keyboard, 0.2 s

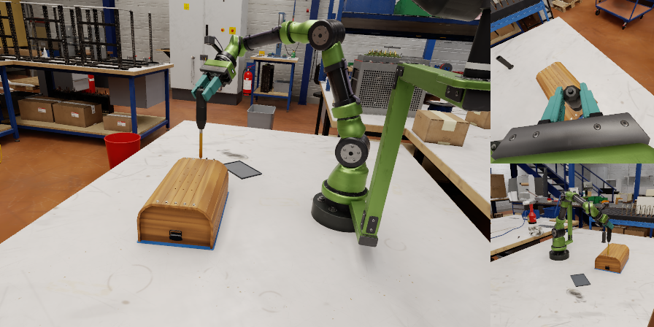R -118 172 960, -44 61 -66, -83 0 56, 31. Camera 493, 2 37 93, 100 -7 0

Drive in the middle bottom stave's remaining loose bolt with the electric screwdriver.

> a1 x31
